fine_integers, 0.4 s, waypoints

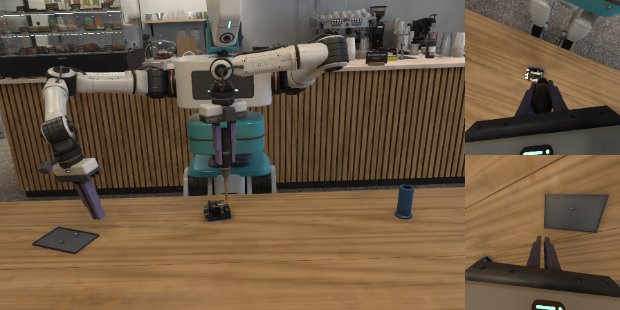R 459 -350 60, -7 24 -97, -44 -88 -18, 9. L 355 10 178, 0 0 -100, -50 86 0, 31. Base. Camera 1406 72 552, -94 -4 -33, -3 100 -4
45950,-35040,6005,-28459,6475,1780,873,35505,956,17828,8169,-30288,50,3073,0,0,0

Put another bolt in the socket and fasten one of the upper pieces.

46548,-39620,4854,-28246,13306,184,936,35488,970,17941,8199,-30325,11,2074,0,-1,-1
